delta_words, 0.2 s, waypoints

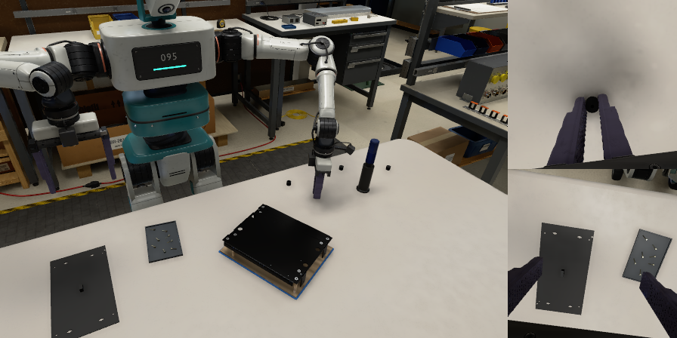R -413 520 696, -1 100 0, 89 0 45, 128. L 241 764 971, 0 100 0, -6 0 -100, 16. Base. Camera 782, 1 57 82, 100 -2 0

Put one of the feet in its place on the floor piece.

R right 0 tipaway 0 L left 2 up 16 away 2 tipaway 0 close 16
